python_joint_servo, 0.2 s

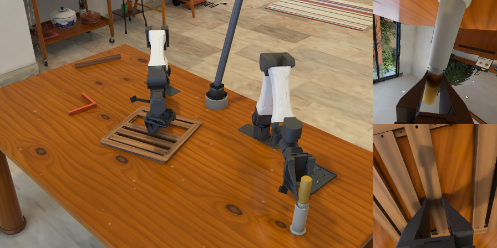R joints 48 38 78 65 89 -61, 356 -23 19, -2 1 -100, -95 -32 2, 31. L joints -50 14 131 -51 90 0, 387 695 132, 63 77 -8, -77 63 -1, 31. Camera 1321 1198 1026, -58 -61 -54, -72 69 -2
right.servo_j([0.836, 0.656, 1.356, 1.141, 1.548, -1.057])
right.gripper.move(0.031)
left.servo_j([-0.879, 0.240, 2.291, -0.882, 1.575, 0.008])
left.gripper.move(0.031)

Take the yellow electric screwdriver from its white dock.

right.servo_j([0.836, 0.657, 1.355, 1.141, 1.549, -1.057])
right.gripper.move(0.021)
left.servo_j([-0.879, 0.241, 2.291, -0.883, 1.576, 0.008])
left.gripper.move(0.021)
